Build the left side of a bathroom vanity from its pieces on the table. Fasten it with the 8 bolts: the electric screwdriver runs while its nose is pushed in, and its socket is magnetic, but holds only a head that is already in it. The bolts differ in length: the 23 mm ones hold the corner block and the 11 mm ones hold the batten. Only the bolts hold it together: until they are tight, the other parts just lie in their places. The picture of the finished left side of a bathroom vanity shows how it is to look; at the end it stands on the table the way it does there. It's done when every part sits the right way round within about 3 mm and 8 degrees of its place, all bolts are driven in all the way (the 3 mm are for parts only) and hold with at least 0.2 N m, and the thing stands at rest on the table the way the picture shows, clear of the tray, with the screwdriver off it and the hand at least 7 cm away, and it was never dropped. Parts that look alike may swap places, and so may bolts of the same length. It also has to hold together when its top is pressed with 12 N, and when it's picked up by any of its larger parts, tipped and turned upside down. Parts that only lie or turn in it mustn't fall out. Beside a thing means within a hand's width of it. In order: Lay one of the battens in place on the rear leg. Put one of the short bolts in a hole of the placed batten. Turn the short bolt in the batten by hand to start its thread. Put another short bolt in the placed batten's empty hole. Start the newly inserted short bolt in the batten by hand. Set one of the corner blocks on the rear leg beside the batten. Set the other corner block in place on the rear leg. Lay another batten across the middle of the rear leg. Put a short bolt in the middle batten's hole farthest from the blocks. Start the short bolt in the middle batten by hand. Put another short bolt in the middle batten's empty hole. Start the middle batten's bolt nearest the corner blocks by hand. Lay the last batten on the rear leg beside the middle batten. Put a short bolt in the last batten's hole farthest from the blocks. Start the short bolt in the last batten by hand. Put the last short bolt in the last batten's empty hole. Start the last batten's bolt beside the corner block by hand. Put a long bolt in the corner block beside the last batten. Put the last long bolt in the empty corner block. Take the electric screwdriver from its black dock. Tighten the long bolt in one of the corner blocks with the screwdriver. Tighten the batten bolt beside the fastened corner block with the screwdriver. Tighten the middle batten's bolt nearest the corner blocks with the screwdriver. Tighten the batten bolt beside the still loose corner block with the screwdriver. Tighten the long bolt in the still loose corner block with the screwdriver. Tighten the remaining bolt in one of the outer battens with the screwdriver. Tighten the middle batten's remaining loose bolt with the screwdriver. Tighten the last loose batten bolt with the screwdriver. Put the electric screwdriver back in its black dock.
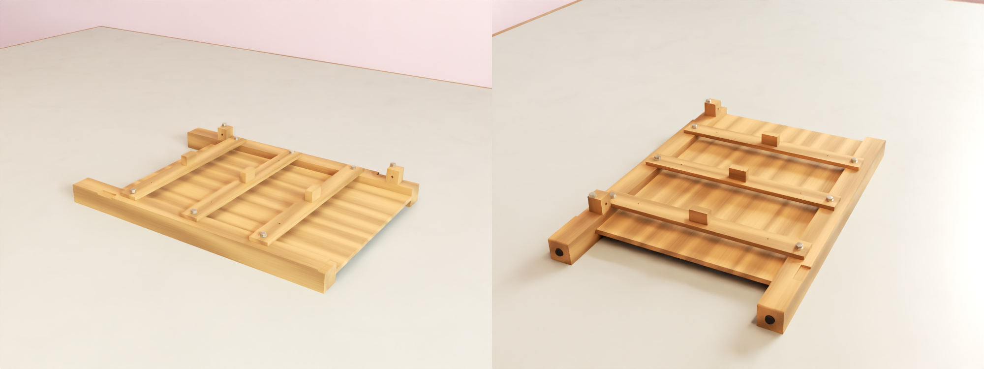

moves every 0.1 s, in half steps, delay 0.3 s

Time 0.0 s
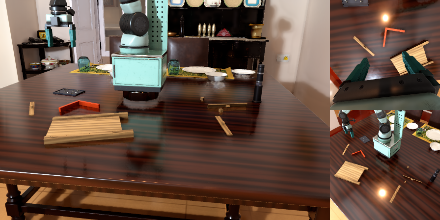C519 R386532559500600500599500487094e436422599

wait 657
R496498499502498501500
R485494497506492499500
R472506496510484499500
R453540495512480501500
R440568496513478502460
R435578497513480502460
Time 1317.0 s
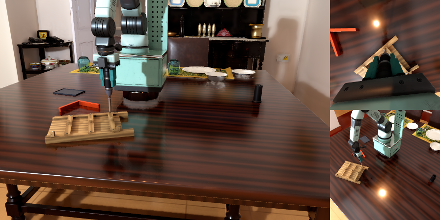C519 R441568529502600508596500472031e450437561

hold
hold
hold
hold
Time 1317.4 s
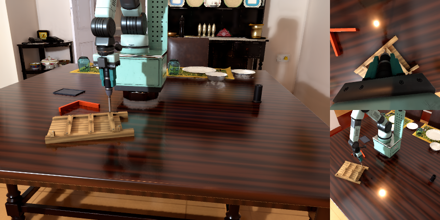C519 R441568529502600508596500472031e450437561

hold
hold
hold
hold
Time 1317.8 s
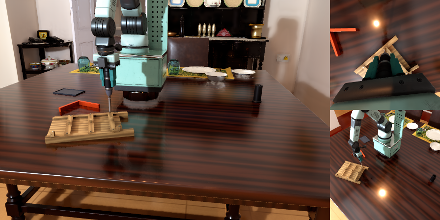C519 R441568529502600508596500472031e450437561

hold
hold
hold
hold
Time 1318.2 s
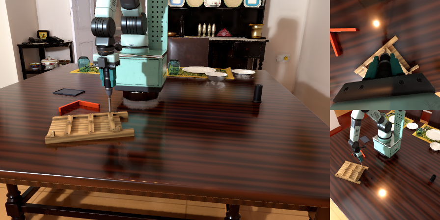C519 R441568529502600508596500472031e450437561

hold
hold
hold
hold
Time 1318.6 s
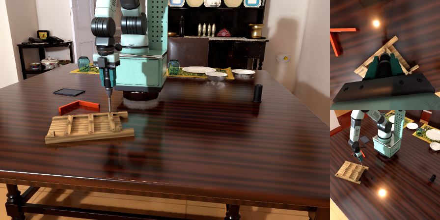C519 R441568529502600508596500472031e450437561

hold
hold
hold
hold
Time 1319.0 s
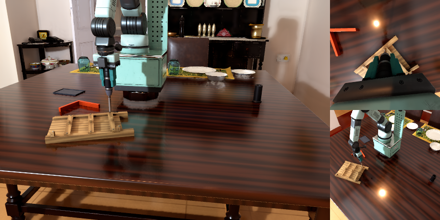C519 R441568529502600508596500472031e450437561

hold
hold
hold
hold
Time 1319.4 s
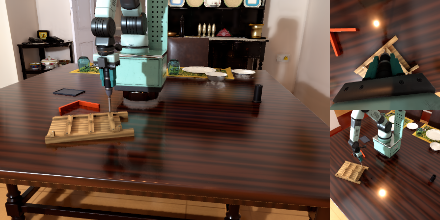C519 R441568529502600508596500472031e450437561

hold
hold
hold
hold
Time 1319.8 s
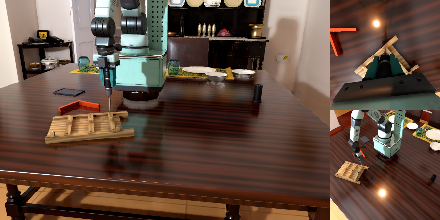C519 R441568529502600508596500472031e450437561

hold
hold
hold
R500502500
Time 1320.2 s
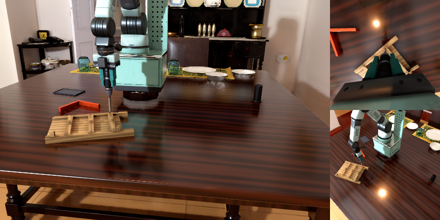C519 R441568529502600508596500472031e450437561

R500506500
R500508500
R499508502
R499508502
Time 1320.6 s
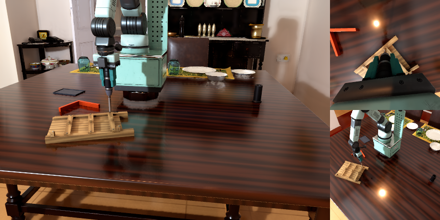C519 R441568529502600508596500472031e450437561

R501508503
R502508501
hold
R500506500
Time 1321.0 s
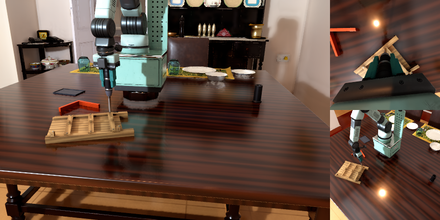C519 R441569529502600508596500472031e450437560

hold
R500506500
R502508501
hold
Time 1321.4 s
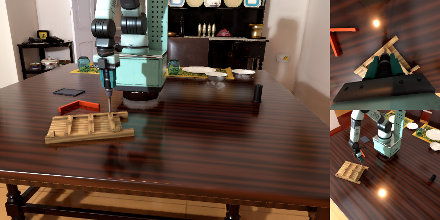C519 R441569529502600508596500472031e450438560

hold
hold
hold
hold
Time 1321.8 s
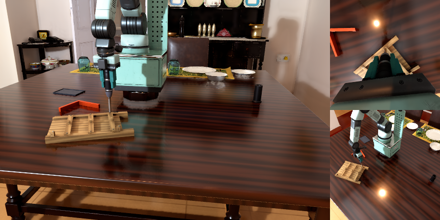C519 R441569529502600508596500472031e450438560

hold
R500508500
hold
hold
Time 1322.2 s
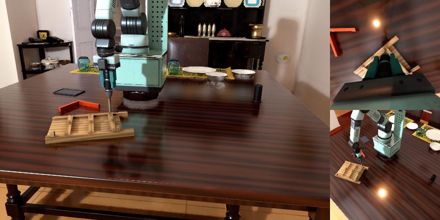C519 R441569529502600508596500472031e450438560

hold
hold
hold
hold
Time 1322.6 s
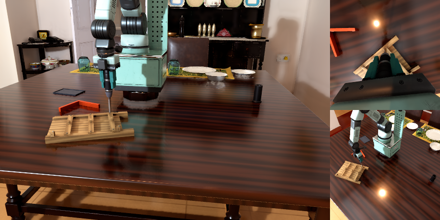C519 R441570529502600508596500472031e450438559

hold
R502506501
hold
hold
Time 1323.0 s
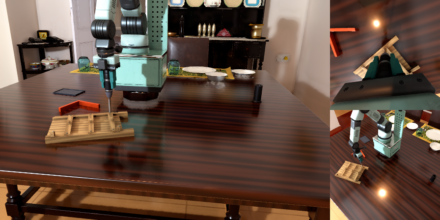C519 R441570529502600508596500472031e450438559

R500506500
hold
hold
R502506501
